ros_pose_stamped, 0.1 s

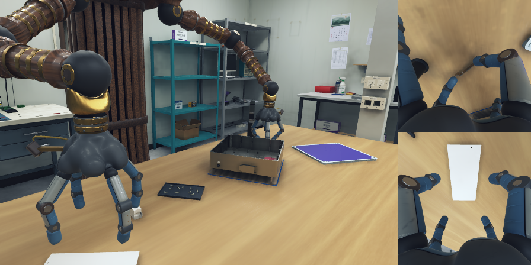R 735 -494 894, 0 0 -100, -5 100 0, 149, tips 0 -85 179, 84 0 179, 0 84 179, -84 0 179. L 461 627 789, -1 0 -100, 84 54 -1, 62, tips 0 40 172, 145 0 158, 0 -42 173, -146 0 158. Base. Camera 1220 -706 1198, -67 70 -25, 72 70 1
right_pose: {position: {x: 0.7352, y: -0.4939, z: 0.8943}, orientation: {x: 0.025, y: -1.000, z: 0.001, w: 0.002}}
right_gripper: {position: 0.1493}
right_thumb: {thumb_x: 0.0000, thumb_y: -0.0845, thumb_z: 0.1789}
right_index: {index_x: 0.0844, index_y: -0.0001, index_z: 0.1791}
right_middle: {middle_x: 0.0000, middle_y: 0.0844, middle_z: 0.1791}
right_ring: {ring_x: -0.0844, ring_y: -0.0001, ring_z: 0.1791}
left_pose: {position: {x: 0.4609, y: 0.6271, z: 0.7890}, orientation: {x: -0.481, y: -0.877, z: 0.003, w: 0.003}}
left_gripper: {position: 0.0617}
left_thumb: {thumb_x: 0.0000, thumb_y: 0.0395, thumb_z: 0.1716}
left_index: {index_x: 0.1452, index_y: 0.0000, index_z: 0.1578}
left_middle: {middle_x: 0.0000, middle_y: -0.0418, middle_z: 0.1731}
left_ring: {ring_x: -0.1456, ring_y: 0.0000, ring_z: 0.1580}
base: {forward: 0.0000, left: 0.0000, turn_left: 0.000}

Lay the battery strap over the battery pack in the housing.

right_pose: {position: {x: 0.7354, y: -0.4938, z: 0.8941}, orientation: {x: 0.025, y: -1.000, z: 0.000, w: 0.002}}
right_gripper: {position: 0.1496}
right_thumb: {thumb_x: 0.0000, thumb_y: -0.0850, thumb_z: 0.1787}
right_index: {index_x: 0.0846, index_y: -0.0001, index_z: 0.1791}
right_middle: {middle_x: 0.0000, middle_y: 0.0846, middle_z: 0.1791}
right_ring: {ring_x: -0.0846, ring_y: -0.0001, ring_z: 0.1791}
left_pose: {position: {x: 0.4613, y: 0.6266, z: 0.7851}, orientation: {x: -0.481, y: -0.877, z: 0.003, w: 0.003}}
left_gripper: {position: 0.0621}
left_thumb: {thumb_x: 0.0000, thumb_y: 0.0400, thumb_z: 0.1722}
left_index: {index_x: 0.1455, index_y: 0.0000, index_z: 0.1576}
left_middle: {middle_x: 0.0000, middle_y: -0.0416, middle_z: 0.1732}
left_ring: {ring_x: -0.1447, ring_y: 0.0000, ring_z: 0.1581}
base: {forward: 0.0000, left: -0.0001, turn_left: 0.000}
